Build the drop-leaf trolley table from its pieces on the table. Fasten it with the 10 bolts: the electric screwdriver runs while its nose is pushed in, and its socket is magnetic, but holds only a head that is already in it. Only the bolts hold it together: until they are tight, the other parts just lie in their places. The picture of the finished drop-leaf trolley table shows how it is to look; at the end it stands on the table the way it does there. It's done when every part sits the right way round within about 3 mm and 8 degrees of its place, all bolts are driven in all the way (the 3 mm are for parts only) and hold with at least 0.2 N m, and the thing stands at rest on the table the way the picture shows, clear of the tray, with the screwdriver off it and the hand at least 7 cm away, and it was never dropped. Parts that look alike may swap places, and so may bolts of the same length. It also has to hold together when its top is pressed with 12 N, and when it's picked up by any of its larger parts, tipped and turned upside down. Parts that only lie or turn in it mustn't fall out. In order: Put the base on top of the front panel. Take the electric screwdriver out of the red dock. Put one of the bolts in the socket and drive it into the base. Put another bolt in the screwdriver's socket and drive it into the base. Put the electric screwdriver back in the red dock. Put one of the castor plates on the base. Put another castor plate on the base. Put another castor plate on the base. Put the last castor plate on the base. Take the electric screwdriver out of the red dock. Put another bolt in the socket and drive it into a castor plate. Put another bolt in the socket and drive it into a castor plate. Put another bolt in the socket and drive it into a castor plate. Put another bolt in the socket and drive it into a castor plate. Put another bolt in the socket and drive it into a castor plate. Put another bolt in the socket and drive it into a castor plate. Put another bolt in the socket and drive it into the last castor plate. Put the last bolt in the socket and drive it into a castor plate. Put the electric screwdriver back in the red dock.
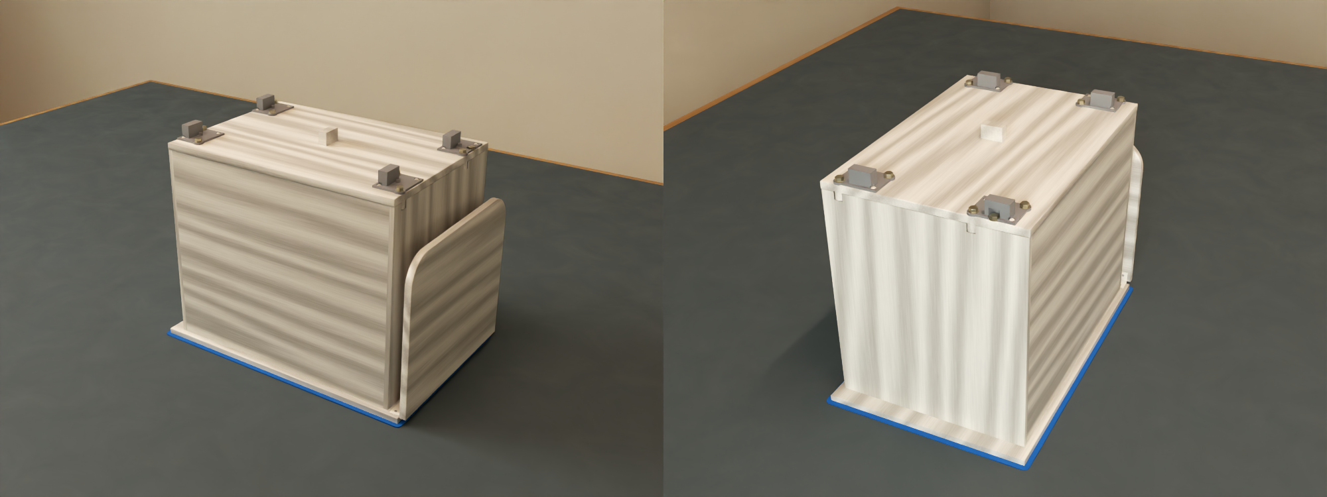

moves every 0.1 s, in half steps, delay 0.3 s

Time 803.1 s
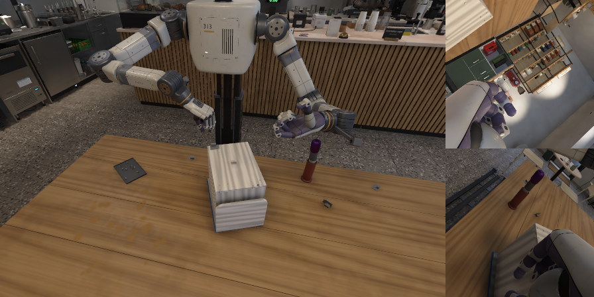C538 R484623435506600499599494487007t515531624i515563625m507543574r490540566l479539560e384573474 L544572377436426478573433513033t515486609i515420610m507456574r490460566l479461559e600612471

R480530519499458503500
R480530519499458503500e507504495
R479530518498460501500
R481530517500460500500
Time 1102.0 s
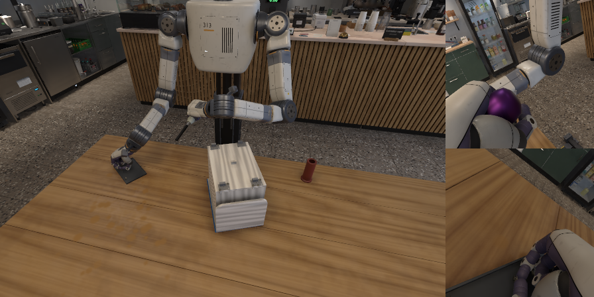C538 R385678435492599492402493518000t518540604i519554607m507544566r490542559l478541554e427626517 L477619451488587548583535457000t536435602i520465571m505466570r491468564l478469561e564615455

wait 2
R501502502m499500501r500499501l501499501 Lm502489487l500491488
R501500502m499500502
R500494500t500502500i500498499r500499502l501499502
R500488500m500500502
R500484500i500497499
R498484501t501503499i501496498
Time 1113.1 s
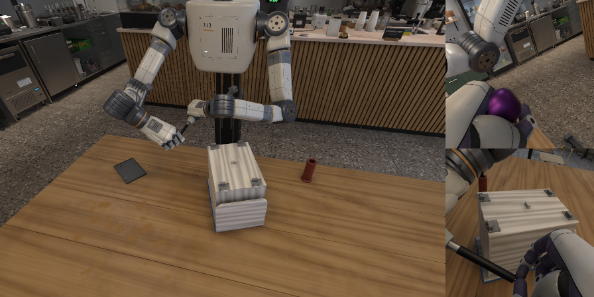C538 R460618408521590538588500452000t517541606i520553608m506545563r490543556l478541551e409600474 L477619451488587547583535456000t537435602i520465571m506466570r491468564l478469561e565615456

R504500505
R502502499
R498500494
R498502494
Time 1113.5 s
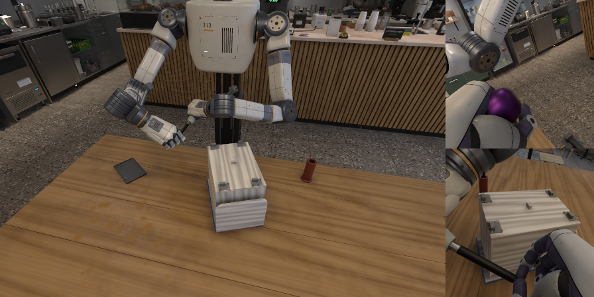C538 R460618408521590538588500452000t518541606i520553608m506545563r490543556l478541551e408601474 L477619451488587547583535456000t537435602i520465571m506466570r491468564l479469561e565615456

R498504494 Lm501489486
hold
hold
Lt497495496
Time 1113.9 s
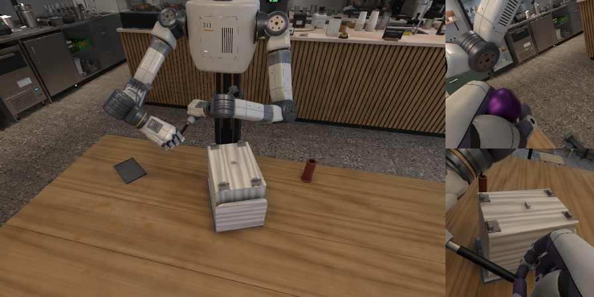C538 R459619407521590539588500452000t518541606i520553608m506545563r490543556l478541551e409600473 L477619451488587547583535456000t537435602i520465571m506466570r491468564l478469561e565615455

hold
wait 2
Rt502510493i501492495 Lr498491491
Rt501503498i500497499
Rt500499500i500501500
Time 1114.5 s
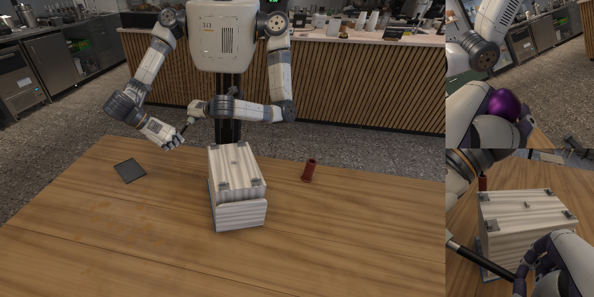C538 R459619407521590538588500453000t518541606i520553608m506545563r490543556l478541551e409600473 L477619451488587548583535457000t536434601i520465571m506466570r491468564l478469561e564615455

Rt500497500i499503500 Lt498496498
Rt500496500i500504500 Lr499490492
hold
Ri499502500m500499503r500499502l500499501 Li501493482
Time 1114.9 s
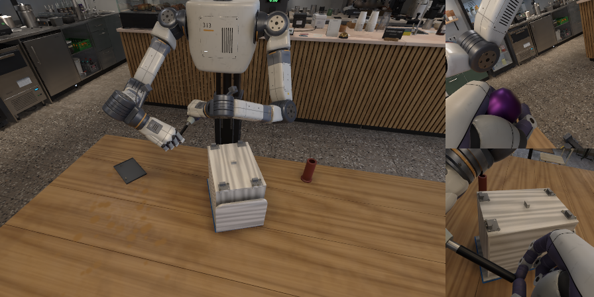C538 R459619407521590538588500452000t518540606i520554608m506545563r490543556l478541551e409600473 L477619451488587548583535457000t536434601i520465571m506466570r491468563l478469561e564615455

Rm500499507r500500504l500499504
Rt499496500i498503500m500498507r500498506l500499503
Ri499503500m500499507r500499503l501499505
Rm500500505r500500502l501500503
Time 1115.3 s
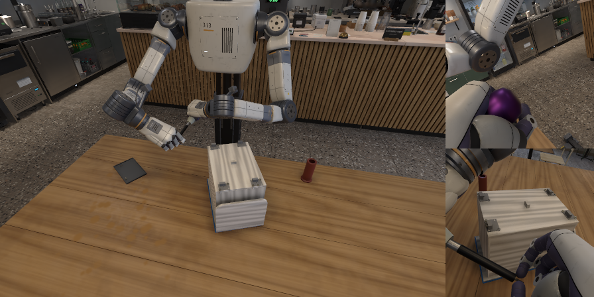C538 R459619407521590538588500453000t518537606i519557608m506544566r490542558l478541553e409600473 L477619451488587548583535457000t537434601i520465571m506466570r491468563l478469561e564615455

Rm500500502r500500502
Rm500501502l500500502
R499500498r500500502
R498500494r500500502 L501498502
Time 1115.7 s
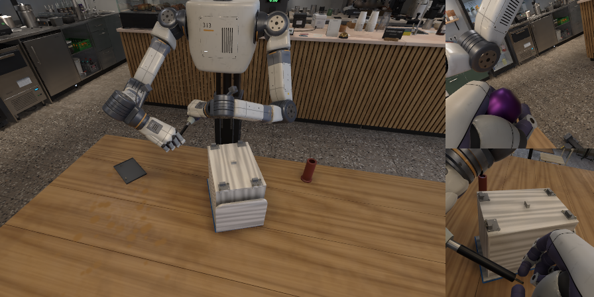C538 R459619407521590538588500453003t517533606i518561608m506543573r490542563l479540557e409600473 L477619451488587548583535457000t537434601i520465571m506466570r491468563l478469561e565615455

R495496487l500500501 L506494515
R490492481r500499501 L514492527
R490490482497500499500r500499501l501499501 L514488522504496500500
R493490488493502499500 L512484508512492502500
R495490493488504498500 L509480496518488501500r499490493
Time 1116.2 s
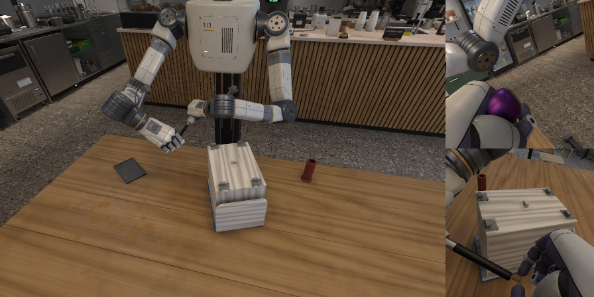C538 R458619405521590538588500453004t517533606i518561608m506544574r490541565l478540559e409599471 L478618452488587548583535457000t537434601i520465571m506466570r491468563l478469561e566616457

R496488500484504498500 L506474489524484501500
R499488507478506499500 L503468481530480500500
R500488511475508498500 L503462477533478501500
R503488516472508497500 L503458472531478502500
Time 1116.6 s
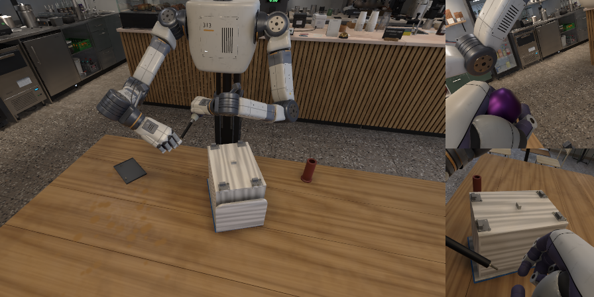C538 R457617402522592533587496451004t517533606i518561608m506544574r490540566l479539560e408599472 L480615454484582555585539465000t537434601i520465571m506466570r491468564l478469561e568617459

R503486523470508495500 L503454471531478502500t497495498
R504486529470508495500 L500452470531478502500
R506486534471508497500 L499450468533478501500
R508488540472508497500 L498450466533478501500
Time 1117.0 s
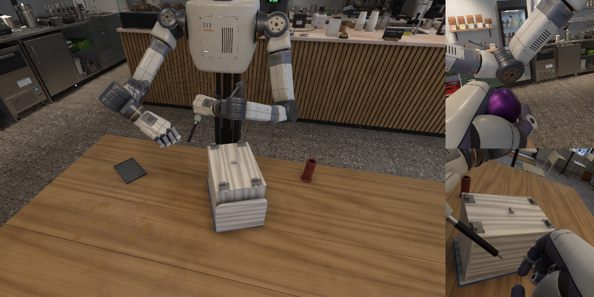C538 R457614404525596515585486449004t517533606i518561608m506544574r490540566l479539560e405604481 L480607450474568569588545488000t537434601i520465571m506466570r491468564l478469561e569618461

R509490542477508497500 L500452465530478500500
R509492542481506497500 L502454464530478500500
R509492537484504498500 L501454467531478502500r498490492
R507496532486504497500 L501458467533478501500
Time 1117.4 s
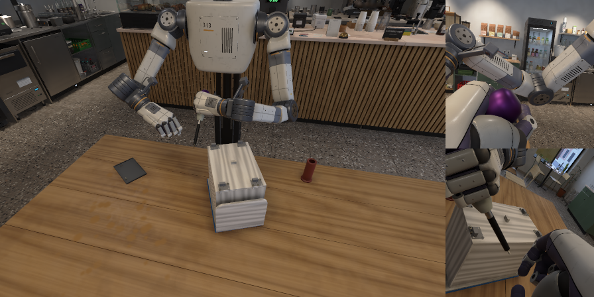C538 R458612410528596494581473448004t517533606i518561608m506544574r490540566l479539560e402609494 L479596443462550578588546513000t536435602i519465571m505466570r491468564l478469561e569618461

R506498524490502498500 L501460467533478501500i502493481
R504498514 L501458462531478502500m501489486
L502456458531478502500r499490492
R500500500500500500500 L503456455530478500500
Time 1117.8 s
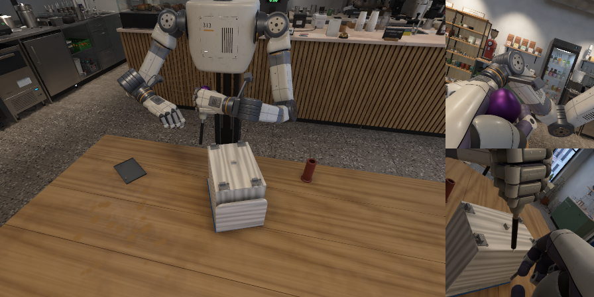C538 R460610417529594482579466449004t517533606i518561608m506544574r490540566l479539560e401612503 L479587437450532581584540536000t536435602i519465571m505466570r490468564l478469561e569619463

L503458455532478499500
L502462458530478500500
L501466462531478502500
L501472471530478500500
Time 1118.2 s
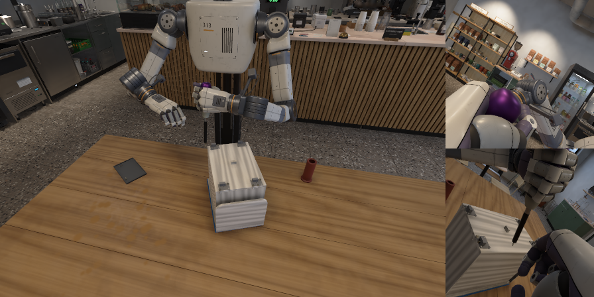C538 R460610418529594481579466449004t517533606i518561608m506544574r490540566l479539560e401612504 L479578428438513577577530557000t536435602i520465571m505466570r491468564l478469561e570619463

L502482480529480501500
L502492490522484500500
L503504497515490500500i502493482
L502524499508494499500
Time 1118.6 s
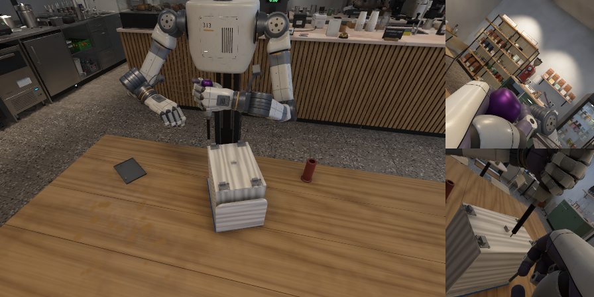C538 R460610418529594481579466449004t517533606i518561608m506544574r490540566l479539560e401612504 L479571421427497568567516573000t536435602i520465571m505466570r491468564l478469561e571619465

L500540500
L500544500
L500536500r499490492
L500522500
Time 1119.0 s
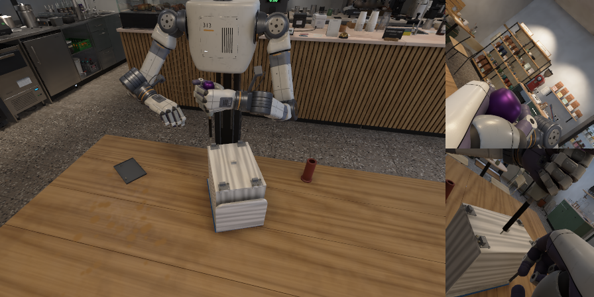C538 R460610418529594481579466449004t517533606i518561608m506544574r490540566l479539560e401612504 L479573419422490562562509578000t536435602i520465571m505466570r491468564l478469561e572621469

hold
Lt498495497
hold
hold
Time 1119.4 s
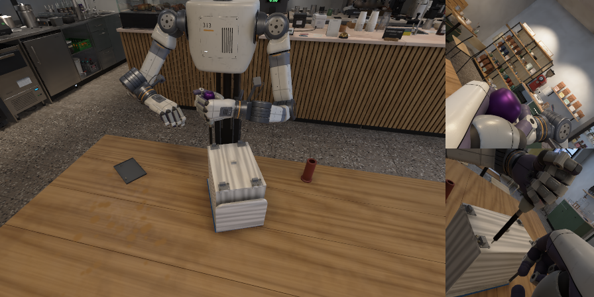C538 R460610418529594481579466449004t517533606i518561608m506544574r490540566l479539560e401612504 L479579419422490562562509578000t536435602i520465571m505466570r491468564l478469561e572622472

hold
hold
hold
hold
hold
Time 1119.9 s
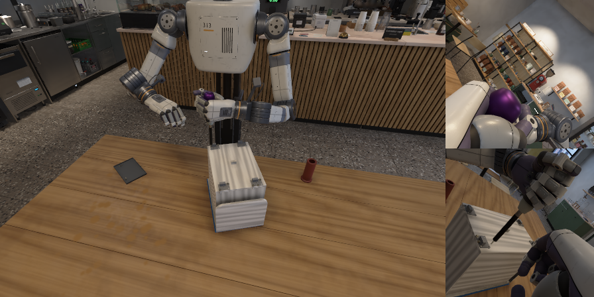C538 R460610418529594481579466449004t517533606i518561608m506544574r490540566l479539560e401612504 L479579419422490562562509578000t537435602i520465571m505466570r491468564l478469561e572622471

hold
L502506499
L502512499
L502514499
L500512500
L502510499
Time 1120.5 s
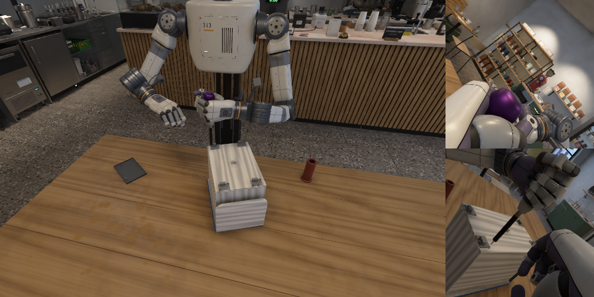C538 R460610418529594481579466449004t517533606i518561608m506544574r490540566l479539560e401612504 L479580419422490562562509578000t537435602i520465571m505466570r491468564l478469561e572622472

hold
hold
L498504501
L496502502
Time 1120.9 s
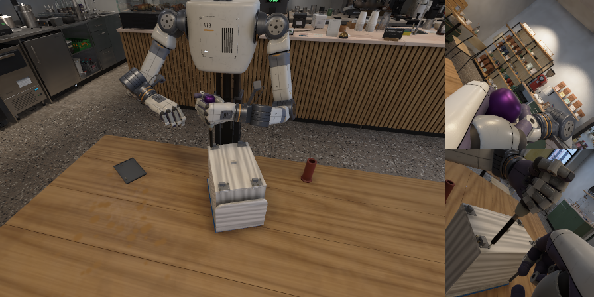C538 R460610418529594481579466449004t517533606i518561608m506544574r490540566l479539560e401612504 L479582419422490562562509578000t537435602i520465571m505466570r491468564l478469561e572622472

L495502504
L494502502
L497500499
L501498497
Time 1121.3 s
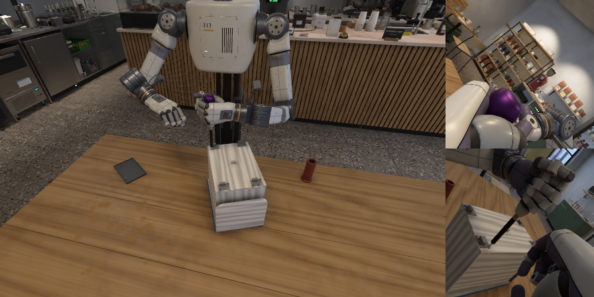C538 R460610418529594481579466449004t517533606i518561608m506544574r490540566l479539560e401612504 L479582419422491562562509578000t537435602i520465571m505466570r491468564l478469561e572622472

L505498496l500491489
L505500496m502489487
L505500496
L504500500
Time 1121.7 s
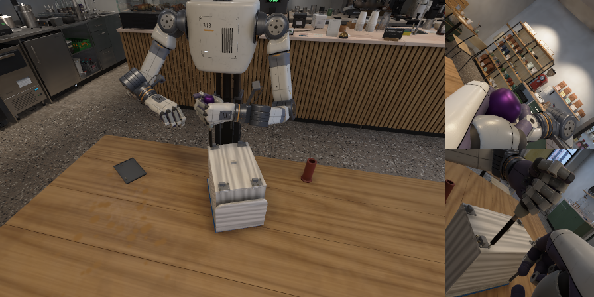C538 R460610418529594481579466449004t517533606i518561608m506544574r490540566l479539560e401612504 L479582419422490562562508578000t537435602i520465571m505466570r491468564l478469561e572622473

L503502503
L500502504
L498502505
L496500506t497495496
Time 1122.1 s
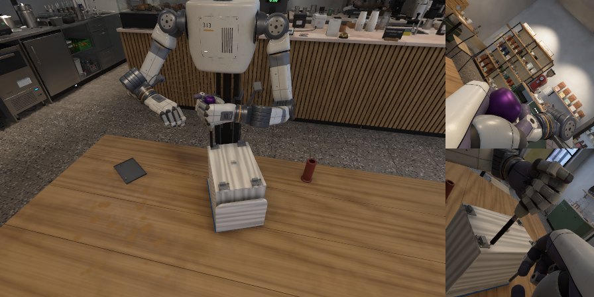C538 R460610418529594481579466449004t517533606i518561608m506544574r490540566l479539560e401612504 L480583419422489562561508578000t537435602i520465571m506466570r491468564l478469561e572622473

L495500504
L498500501
L501502497
Lt498496498m501489486
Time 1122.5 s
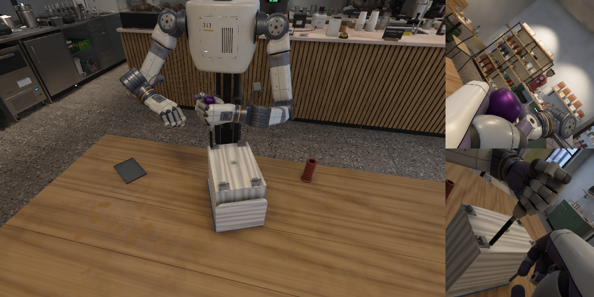C538 R460610418529594481579466449004t517533606i518561608m506544574r490540566l479539560e401612504 L479583420422490562562509578000t536434601i520465571m506466570r491468564l478469561e572623473

hold
L500500500
hold
L500500500
Lt497496499
hold
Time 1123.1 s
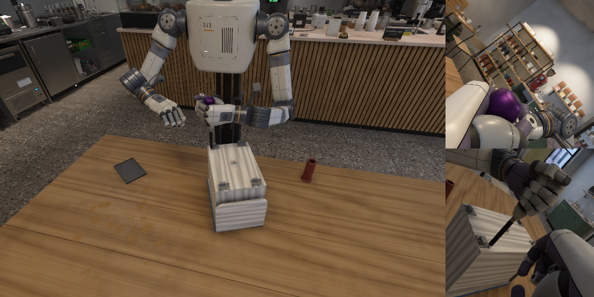C538 R460610418529594481579466449004t517533606i518561608m506544574r490540566l479539560e401612504 L479584419422490562562509578000t536434601i520465571m506466570r491468564l478469561e572623473

Le509496496
hold
hold
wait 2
L500502500
